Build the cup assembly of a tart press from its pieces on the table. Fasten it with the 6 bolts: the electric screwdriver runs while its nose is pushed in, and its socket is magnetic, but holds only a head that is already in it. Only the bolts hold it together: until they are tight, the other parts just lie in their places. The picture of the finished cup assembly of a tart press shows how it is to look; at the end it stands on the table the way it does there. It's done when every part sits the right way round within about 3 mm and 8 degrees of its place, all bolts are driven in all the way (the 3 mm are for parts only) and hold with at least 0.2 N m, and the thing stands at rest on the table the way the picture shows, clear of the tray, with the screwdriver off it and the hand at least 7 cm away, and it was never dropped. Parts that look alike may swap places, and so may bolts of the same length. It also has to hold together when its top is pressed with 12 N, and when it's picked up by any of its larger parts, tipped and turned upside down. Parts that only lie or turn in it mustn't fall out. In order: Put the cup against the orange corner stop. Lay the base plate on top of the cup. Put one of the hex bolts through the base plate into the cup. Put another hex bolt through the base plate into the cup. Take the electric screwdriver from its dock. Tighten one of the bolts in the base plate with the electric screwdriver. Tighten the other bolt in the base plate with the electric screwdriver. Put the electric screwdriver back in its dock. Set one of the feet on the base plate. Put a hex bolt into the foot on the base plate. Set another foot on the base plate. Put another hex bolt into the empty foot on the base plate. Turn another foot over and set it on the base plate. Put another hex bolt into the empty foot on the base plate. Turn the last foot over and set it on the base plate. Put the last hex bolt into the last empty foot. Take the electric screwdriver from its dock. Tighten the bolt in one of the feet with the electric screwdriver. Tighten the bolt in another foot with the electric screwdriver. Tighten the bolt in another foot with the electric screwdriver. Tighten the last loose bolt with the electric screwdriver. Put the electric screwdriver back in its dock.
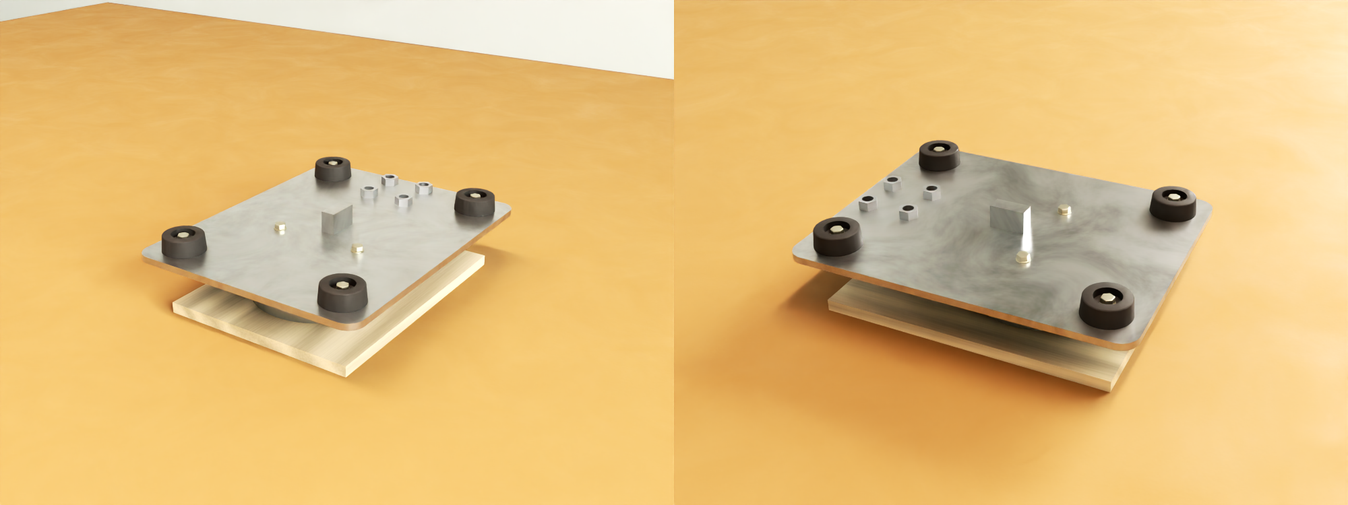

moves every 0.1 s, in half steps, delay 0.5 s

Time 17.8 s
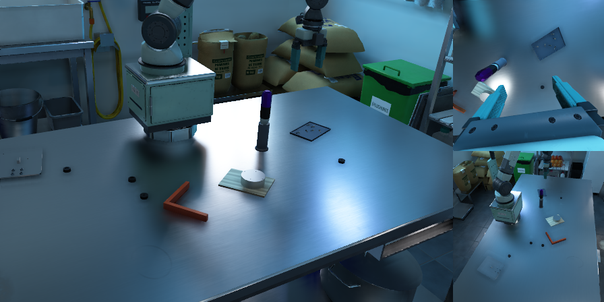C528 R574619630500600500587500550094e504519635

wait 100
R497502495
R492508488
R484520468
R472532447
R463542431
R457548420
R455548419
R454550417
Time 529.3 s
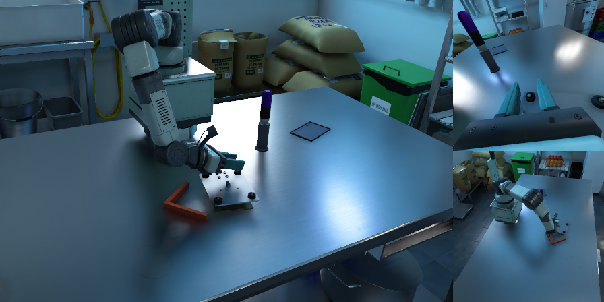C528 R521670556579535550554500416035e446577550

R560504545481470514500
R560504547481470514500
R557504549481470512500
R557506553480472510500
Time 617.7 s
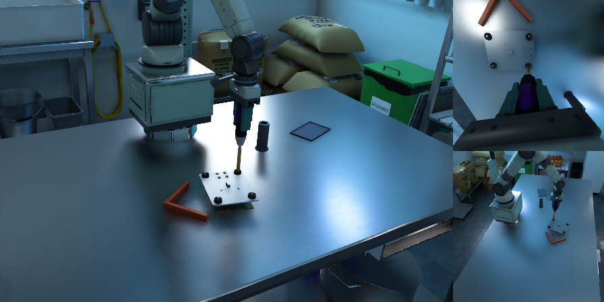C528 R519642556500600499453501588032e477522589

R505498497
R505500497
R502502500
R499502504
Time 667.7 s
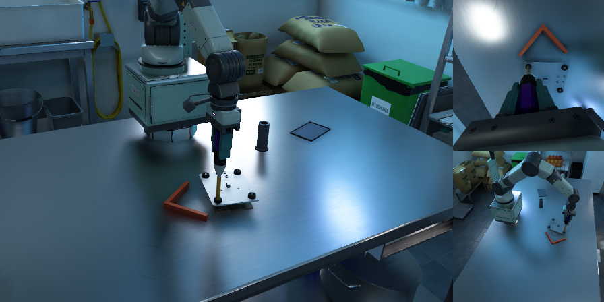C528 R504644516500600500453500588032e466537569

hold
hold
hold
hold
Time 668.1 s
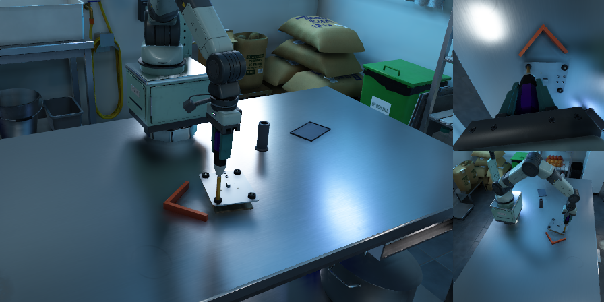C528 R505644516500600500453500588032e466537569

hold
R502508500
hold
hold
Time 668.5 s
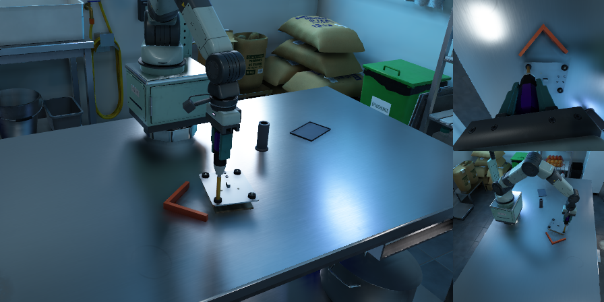C528 R504645516500600500453500588032e466537569

hold
hold
hold
R500508500
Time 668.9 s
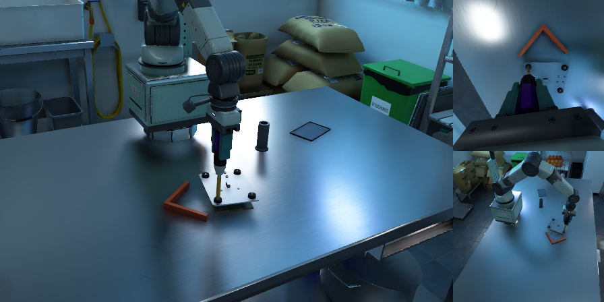C528 R505645516500600500453500588032e466537569

hold
hold
hold
hold
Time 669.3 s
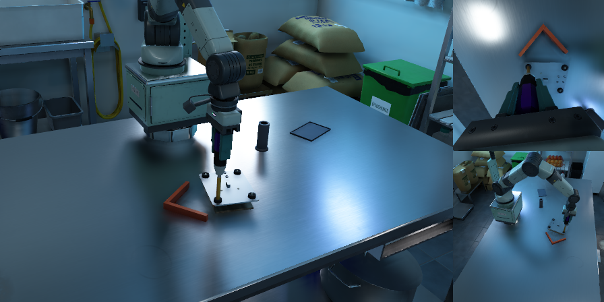C528 R505645516500600500453500588032e466538569

hold
hold
R502508502
hold
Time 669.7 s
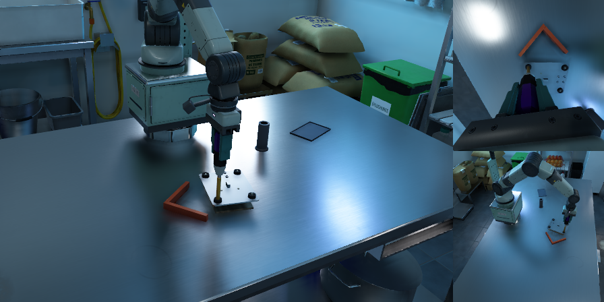C528 R505645516500600500453500588032e466538569

hold
hold
hold
hold
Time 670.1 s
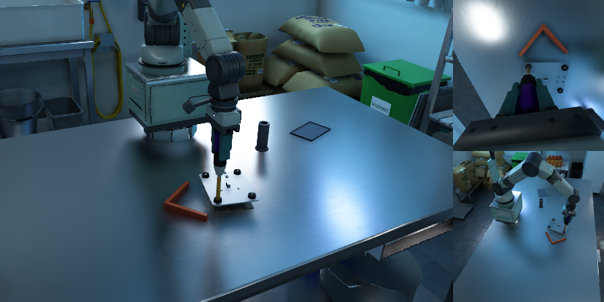C528 R505645516500600500453500588032e466538569

hold
hold
hold
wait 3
Re506502499
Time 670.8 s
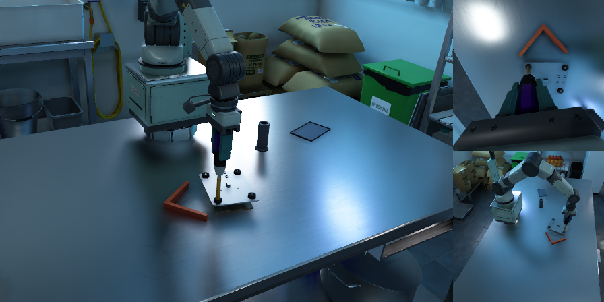C528 R505645516500600500453500588032e466538569

hold
hold
hold
hold
hold
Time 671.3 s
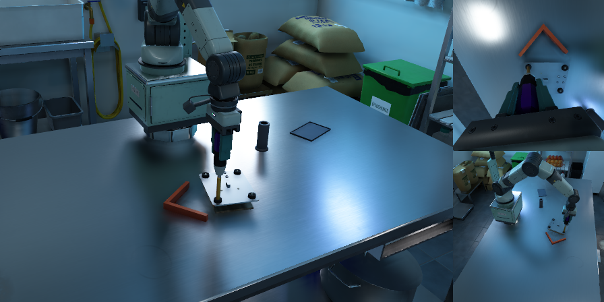C528 R505645516500600500453500588032e466538569

hold
hold
hold
hold
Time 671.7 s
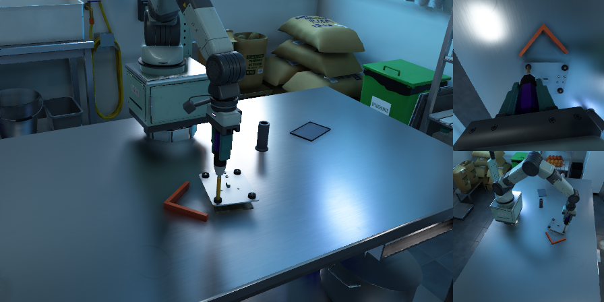C528 R505645516500600500453500588032e467537569

hold
hold
hold
hold
hold
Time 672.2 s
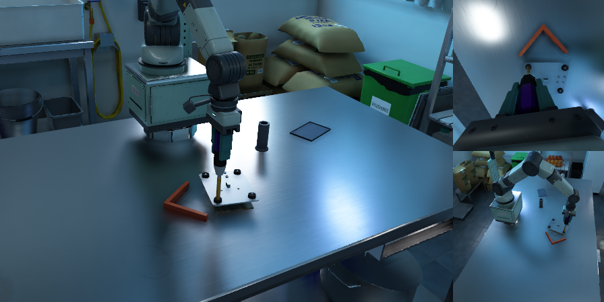C528 R505645516500600500453500588032e467537569

hold
hold
hold
hold
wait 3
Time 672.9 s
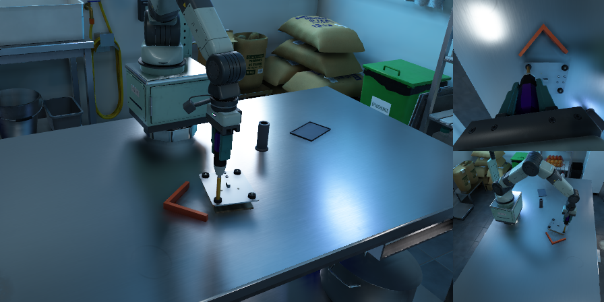C528 R505645516500600500453500588032e467537569

hold
hold
hold
hold
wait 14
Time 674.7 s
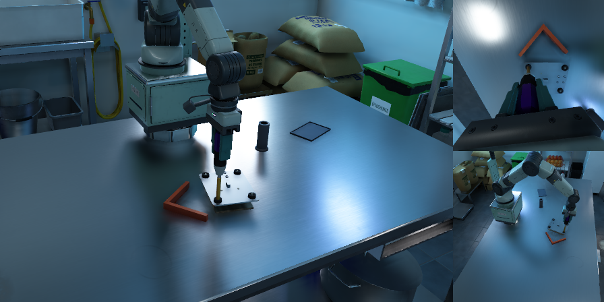C528 R505645516500600500453500588032e467537569

hold
hold
hold
hold
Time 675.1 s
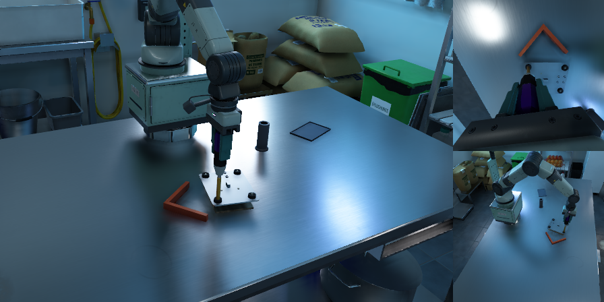C528 R505645516500600500453500588032e467537569

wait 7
R500502500
R500498502
R500488502
R500478500
R502476500
R504484501
R514492509
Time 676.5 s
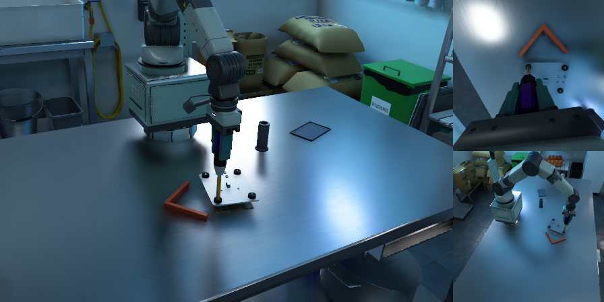C528 R505645516500600500453500588032e467537569

R531492519
R551492531
R567490542
R565488542
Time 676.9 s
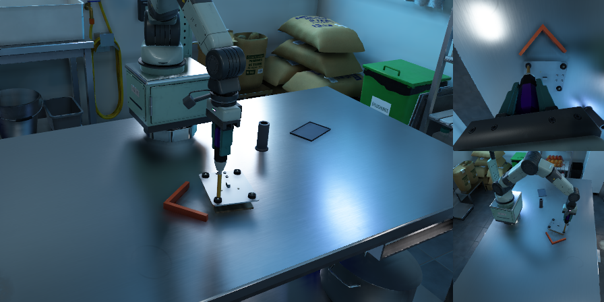C528 R505641516501600500453500588032e466536571

R560488537
R538492522
R524494513
R509496506
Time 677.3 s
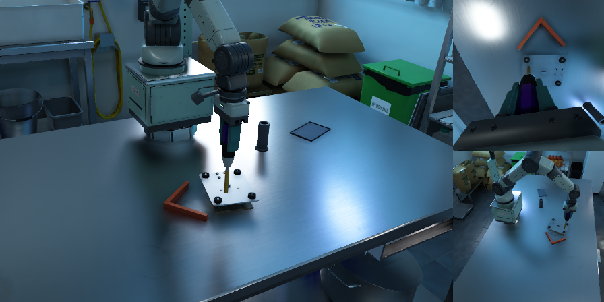C528 R512640521501600500453500588032e470534572

hold
R500498500
hold
hold
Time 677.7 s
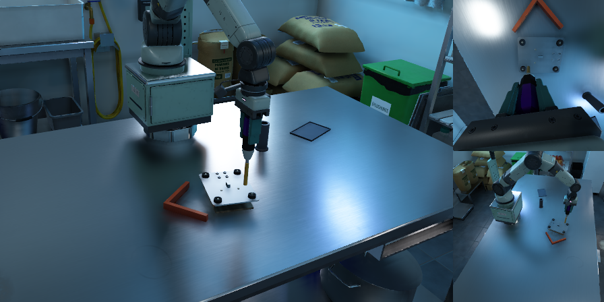C528 R524638528501600500453500588032e476533576

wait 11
R503498496
R506500489
R510504482
R514510474
R514512474
R509508486
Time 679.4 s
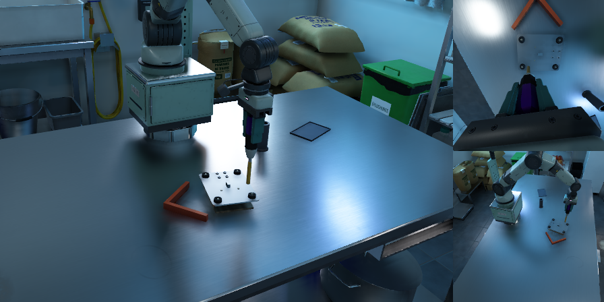C528 R525638529501600500453500588032e477533576

hold
R500500500
hold
hold
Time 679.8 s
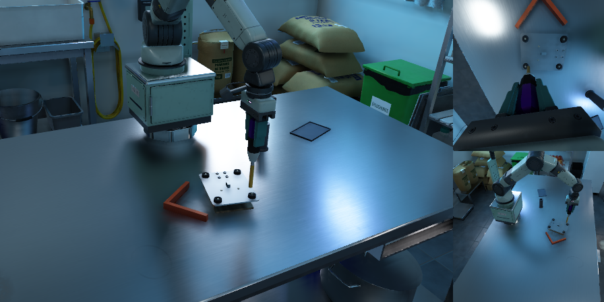C528 R527639525501600500453500588032e479537573

hold
hold
hold
hold
hold
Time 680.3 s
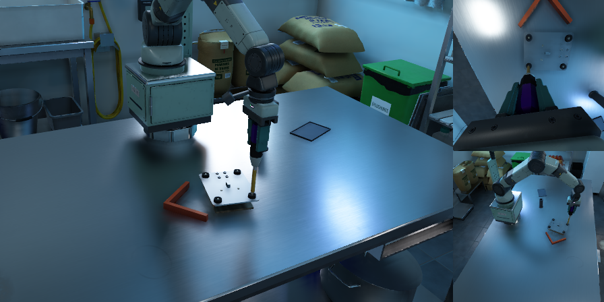C528 R528641523501600500453500588032e480539572

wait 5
R500500500
R500502500
R498504500
R500504500
R500502500
R500502500
R500502500
R500502500
R500502500
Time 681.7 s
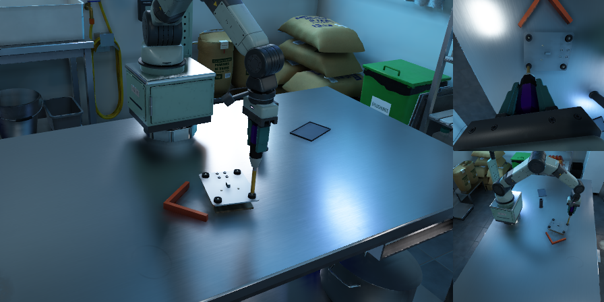C528 R528642523501600500453500588032e480539572

R500502500
R500504500
hold
hold
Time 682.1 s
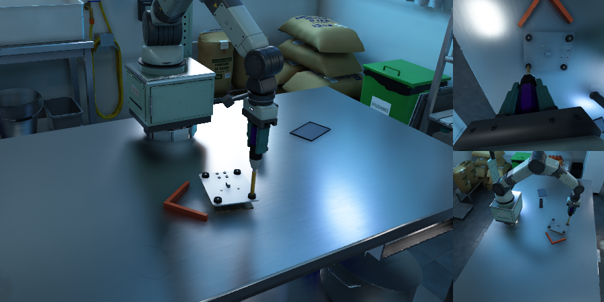C528 R528643523501600500453500588032e480539572

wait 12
R500506500
hold
R500506500
R500508500
hold
hold
hold
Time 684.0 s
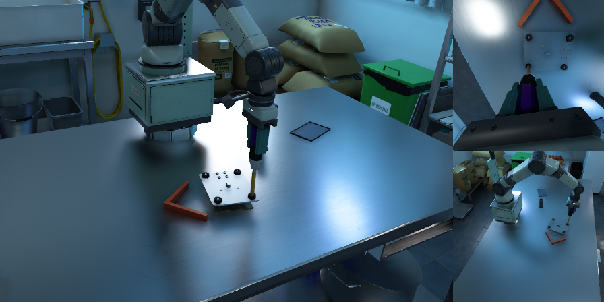C528 R528643523501600500453500588032e480540571

R500508500
hold
hold
hold
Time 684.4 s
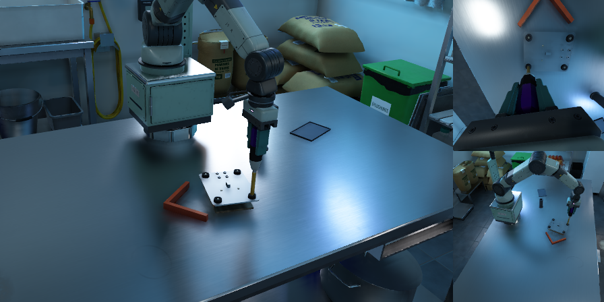C528 R528644523501600500453500588032e480540571

hold
R500508500
hold
hold
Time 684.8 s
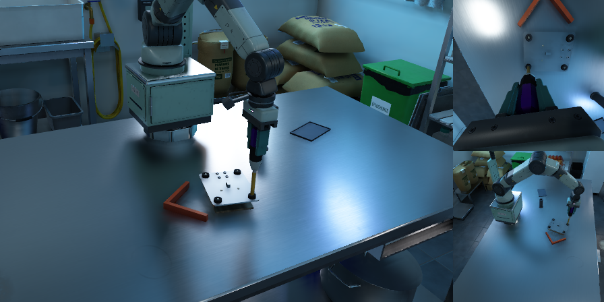C528 R528644523500600501453500588032e480540571

hold
hold
R498508500
hold
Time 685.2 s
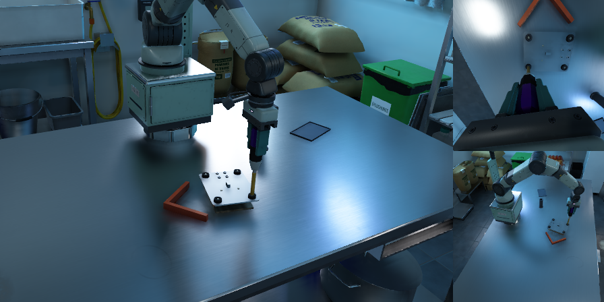C528 R528644523500600501453500588032e480540571

hold
hold
R500508502
hold
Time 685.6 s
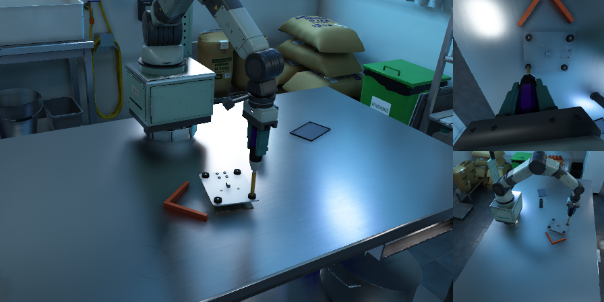C528 R528644523500600501453500588032e480540571

hold
hold
hold
R500508500
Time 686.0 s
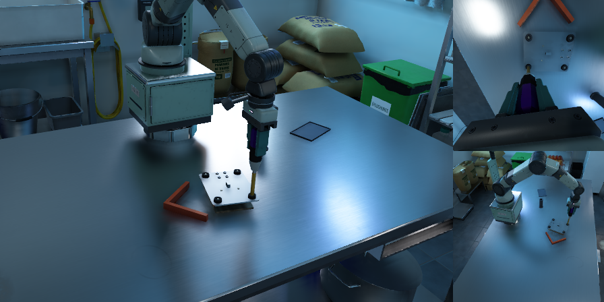C528 R528644523501600501453500588032e480540571

hold
hold
hold
hold
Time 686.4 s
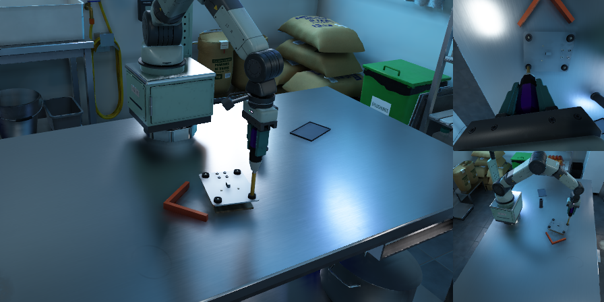C528 R528644523501600500453500588032e480540571

hold
R500508500
hold
hold
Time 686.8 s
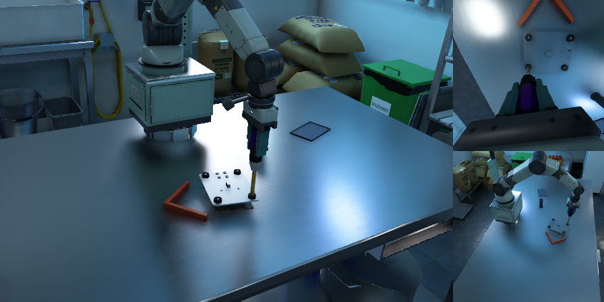C528 R528644523501600500453500588032e480540571

hold
hold
R498508500
hold
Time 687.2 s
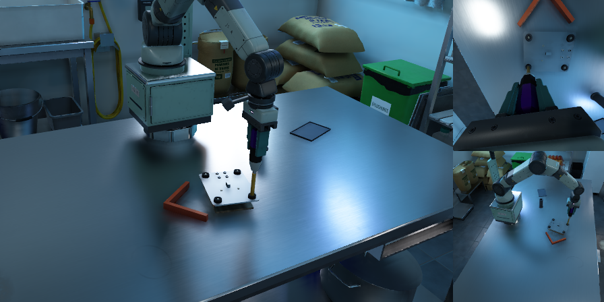C528 R528645523500600500453500588032e480541571

hold
R500508502
hold
hold
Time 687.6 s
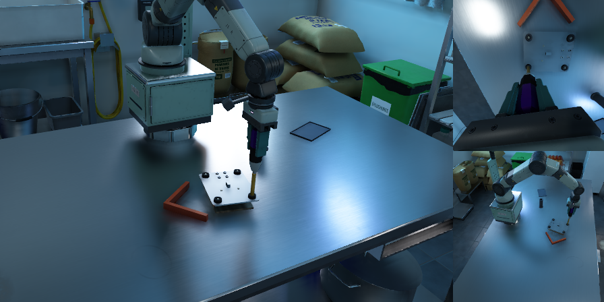C528 R528645523500600501453500588032e480541571

hold
hold
hold
R500508500
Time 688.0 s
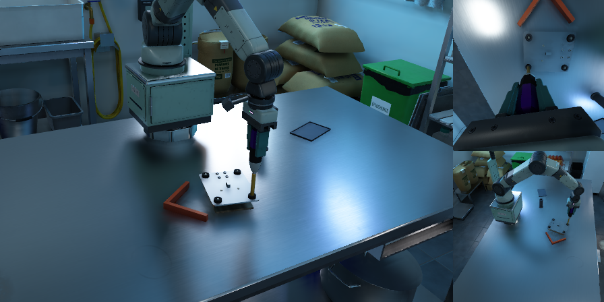C528 R528645523501600500453500588032e480541571

hold
hold
hold
hold
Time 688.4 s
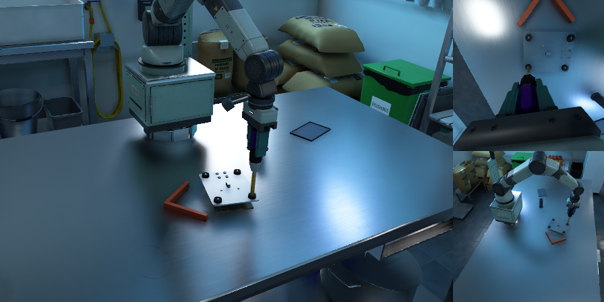C528 R528645523501600500453500588032e480541571

hold
hold
hold
R498508500
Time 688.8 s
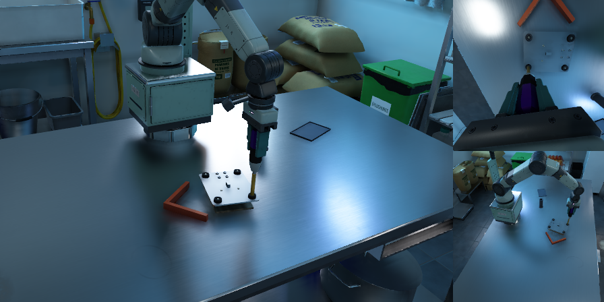C528 R528645523501600500453500588032e480541571

hold
hold
hold
hold
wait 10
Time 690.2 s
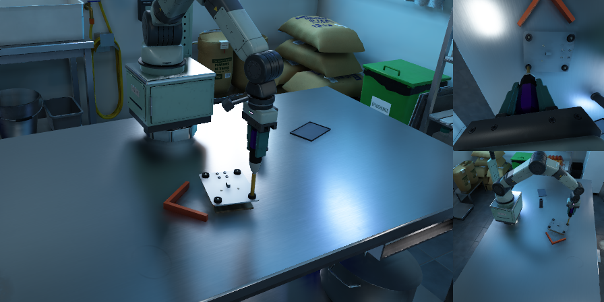C528 R528645523501600501453500588032e480541571

hold
hold
hold
hold
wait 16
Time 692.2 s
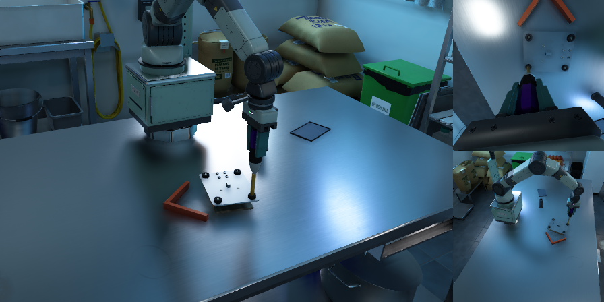C528 R528645523501600501453500588032e480541571

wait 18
R500502502
R500496502
R500486500
R500476500
R501476504
R506486511500498500500
R518490530500492500500
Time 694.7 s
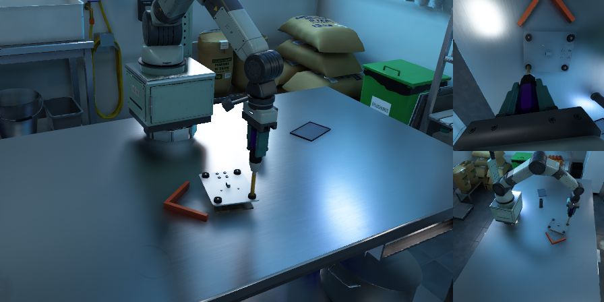C528 R528645523501600500453500588032e480540571

R532486552500488500500
R540484574500484500500
R541482588500482500500
R539482596500482500500
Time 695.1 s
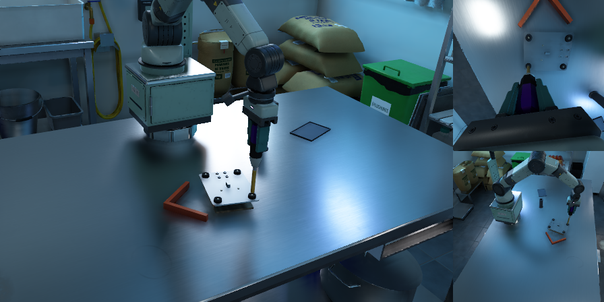C528 R528641524501600500453500588032e480538572

R537484598500480500500
R533484599500480500500
R528482602500480502500
R521480604500478502500
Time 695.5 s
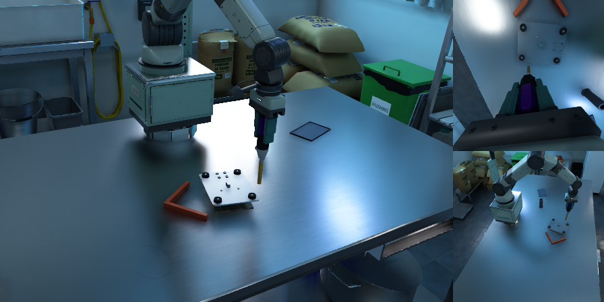C528 R534639534501600500446500584032e482534577

R517480604502478500500
R509480604502478500500
R505480605500478500500
R499480604500478500500
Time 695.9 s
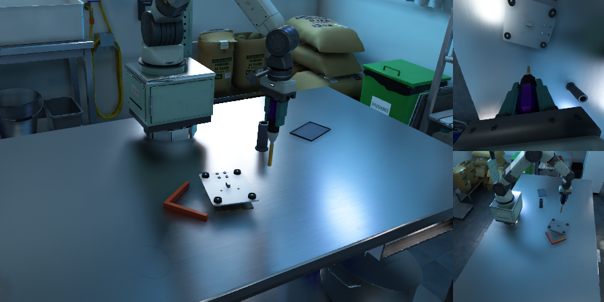C528 R542636556501600500434501575032e485527587

R495478605500478500500
R489478604500476500500
R484478599502476500500
R483484580502480500500
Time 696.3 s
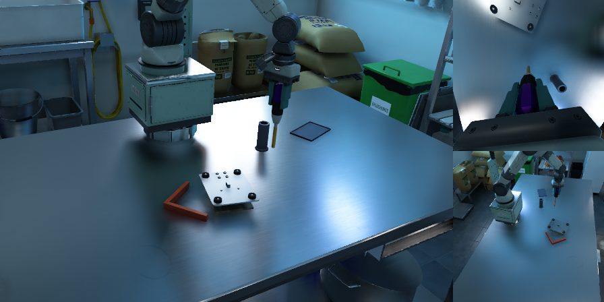C528 R546632579500600500422500563032e487521597

R484492556500486500500
R489510534500492500500
R495530513
R499546504
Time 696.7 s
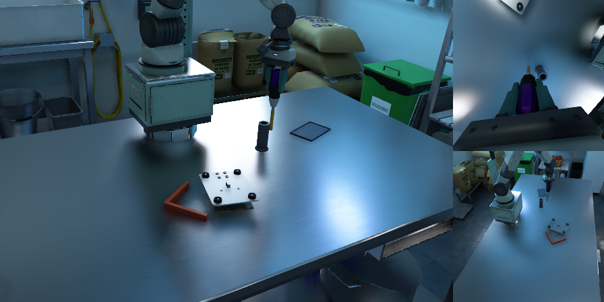C528 R545628602500600499413501548032e485514608

R500554498
R498564500
R498562500
R500554500
